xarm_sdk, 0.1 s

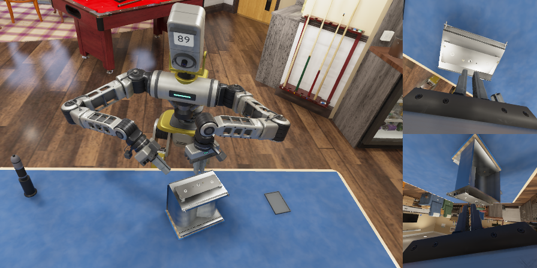R 440 12 1006, 19 77 -61, -96 2 -27, 6. L 432 130 1028, 1 -1 -100, 62 -78 1, 13. Base. Camera 1120 155 1759, -77 -4 -63, -14 98 11
right.set_servo_cartesian([440.1, 11.6, 1006.1, -155.9, 48.1, -72.9])
right.set_gripper_position(47)
left.set_servo_cartesian([431.9, 129.5, 1028.0, 179.3, 0.0, 38.5])
left.set_gripper_position(102)
base.move(0.0, 0.0, 0.0)

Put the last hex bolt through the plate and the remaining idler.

right.set_servo_cartesian([436.1, 32.4, 996.3, -161.9, 60.8, -83.4])
right.set_gripper_position(1)
base.move(-0.2, 0.0, 0.0)
